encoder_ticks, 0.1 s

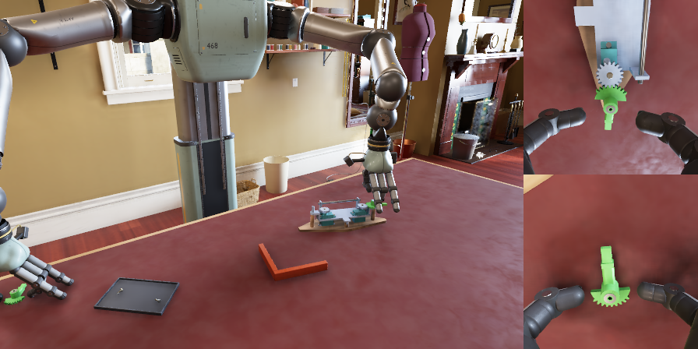R joints 56 78 -107 69 -40 9 19, 329 -653 761, 0 1 -100, 38 93 1, 48, tips 0 -34 129, 23 101 131, 0 32 130, -23 101 131. L joints 74 36 -98 82 -72 -10 107, 535 236 846, -3 2 -100, -88 48 3, 45, tips 0 32 129, 23 -102 129, 0 -30 131, -23 -102 129. Torso joints 831. Base. Camera 1122 -517 1256, -79 50 -35, 54 84 -2
2681,2932,835,2838,1598,2153,2268,48,0,-34,129,23,101,131,0,32,130,-23,101,131,2885,2463,928,2985,1229,1929,3261,45,0,32,129,23,-102,129,0,-30,131,-23,-102,129,831,0,0,2048

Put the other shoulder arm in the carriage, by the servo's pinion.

2679,2929,835,2835,1599,2153,2268,43,0,-32,129,23,102,130,0,29,130,-23,103,129,2885,2463,928,2985,1229,1929,3262,45,0,32,129,23,-102,129,0,-31,131,-23,-102,129,830,0,0,2048
